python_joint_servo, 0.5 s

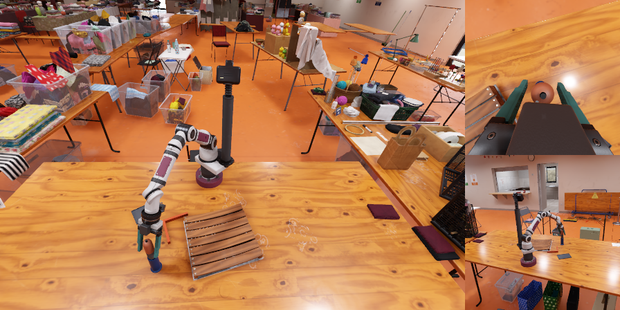R joints -23 44 75 -11 42 -11, 544 232 154, 38 17 -91, 39 -92 -1, 62. Camera 667 728 979, -61 -50 -62, -66 75 5
arm.servo_j([-0.402, 0.767, 1.310, -0.185, 0.733, -0.192])
arm.gripper.move(0.062)

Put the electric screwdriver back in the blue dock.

arm.servo_j([-0.405, 0.657, 1.411, -0.190, 0.745, -0.192])
